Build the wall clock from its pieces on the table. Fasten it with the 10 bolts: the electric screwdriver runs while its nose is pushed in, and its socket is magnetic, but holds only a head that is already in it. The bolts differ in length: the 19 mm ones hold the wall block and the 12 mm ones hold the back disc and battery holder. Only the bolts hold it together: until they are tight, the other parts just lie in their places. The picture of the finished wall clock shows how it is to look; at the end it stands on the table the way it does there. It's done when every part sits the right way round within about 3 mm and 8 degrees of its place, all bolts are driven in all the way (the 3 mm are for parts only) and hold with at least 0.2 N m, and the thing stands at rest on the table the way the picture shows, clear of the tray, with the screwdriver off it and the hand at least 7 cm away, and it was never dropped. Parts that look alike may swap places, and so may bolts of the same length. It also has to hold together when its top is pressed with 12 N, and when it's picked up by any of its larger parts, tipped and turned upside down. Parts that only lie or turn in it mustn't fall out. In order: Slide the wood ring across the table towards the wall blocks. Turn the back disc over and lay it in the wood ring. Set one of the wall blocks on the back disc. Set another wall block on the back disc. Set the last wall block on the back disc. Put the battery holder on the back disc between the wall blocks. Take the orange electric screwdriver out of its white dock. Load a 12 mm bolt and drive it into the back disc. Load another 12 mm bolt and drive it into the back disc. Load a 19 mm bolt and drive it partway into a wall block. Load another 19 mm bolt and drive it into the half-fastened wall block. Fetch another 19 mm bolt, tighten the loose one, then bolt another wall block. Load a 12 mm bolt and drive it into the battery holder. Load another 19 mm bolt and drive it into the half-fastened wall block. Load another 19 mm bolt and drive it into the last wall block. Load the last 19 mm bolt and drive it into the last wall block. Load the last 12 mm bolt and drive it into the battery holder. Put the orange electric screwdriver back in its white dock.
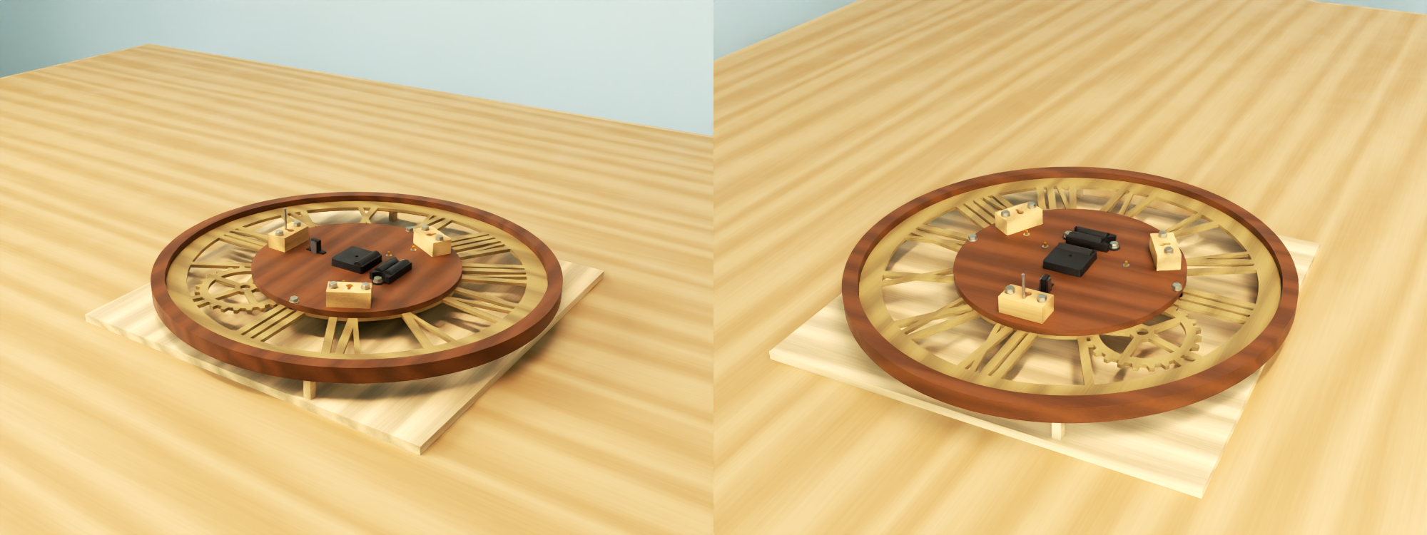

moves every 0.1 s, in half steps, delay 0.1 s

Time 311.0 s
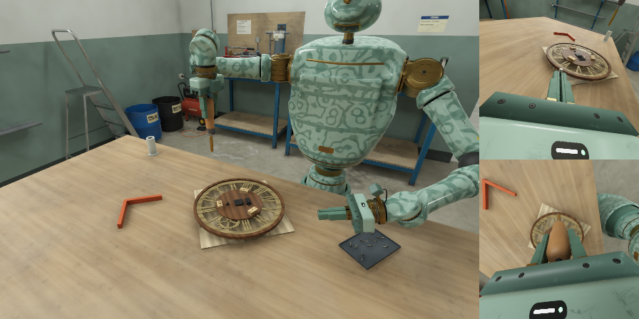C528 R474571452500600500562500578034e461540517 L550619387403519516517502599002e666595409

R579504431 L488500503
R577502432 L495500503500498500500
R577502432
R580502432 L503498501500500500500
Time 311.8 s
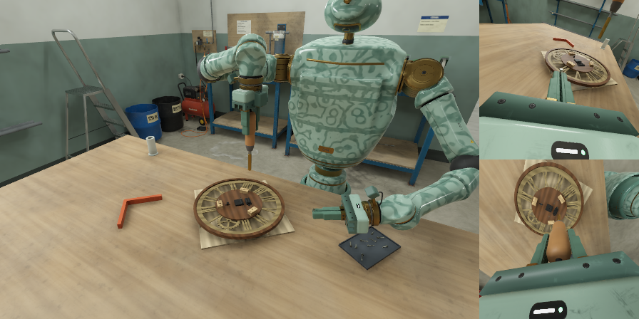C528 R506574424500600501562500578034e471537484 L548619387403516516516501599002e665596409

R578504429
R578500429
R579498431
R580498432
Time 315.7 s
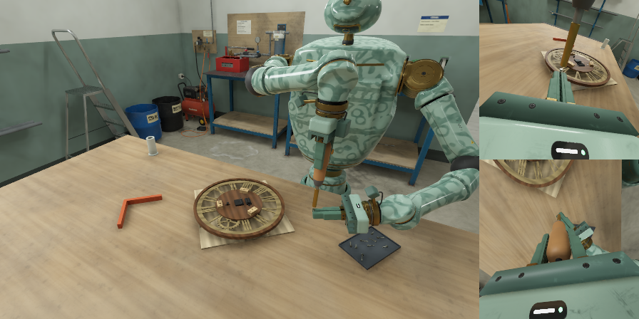C528 R548581387501600500563500578034e512540449 L548619387403516516516501599002e665596409

R500506500
R500504500
R499504503500498500500
R499502503500472500500
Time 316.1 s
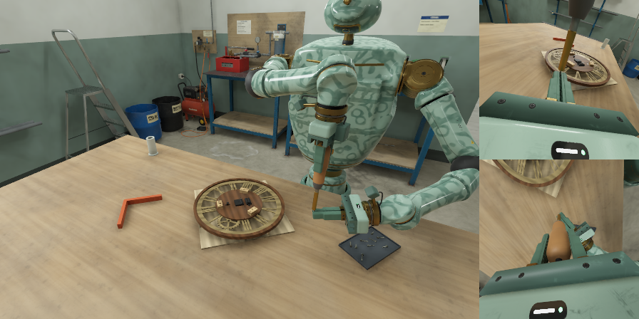C528 R547582387501600500562500578034e512541449 L548619387403516516516500599002e665596409

R500502500500436500500
R500502500500414500500
R502502503498408501500
R502502503498406501500
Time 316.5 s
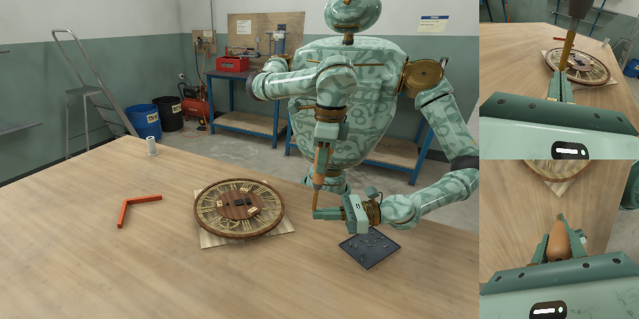C528 R547582387501600500527499596034e513544448 L548620387403517515516500599002e665596409

R501502504498406501500
R500502500500406500500
R498502501500406500500e504506499
R501502504498408501500
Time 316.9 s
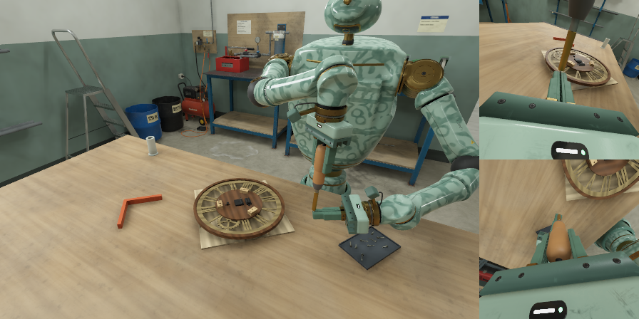C528 R548583387501600501451500587034e514548448 L548620387403517515516501599001e665596409

R501500504498408501500e497502502
R498502501500406500500e498498501
R498502501500408500500
R499502503498462501500e496500501
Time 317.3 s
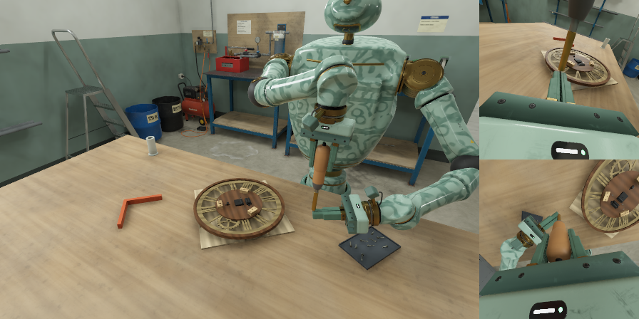C528 R548582387500600500410500543034e514548448 L548619387403517515516501599002e665596409

R499502503500538500500
R499500503500582500500
R500500500501592502500
R500500500501592502500
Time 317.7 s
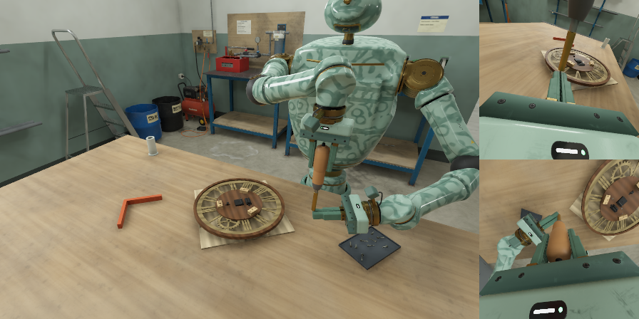C528 R548583387501600500415501553034e512546449 L548619387403517516516500599002e665596409

R498500501500592500500
R498500501500592500500e495488503
R500500500501592502500
R501502502501592502500
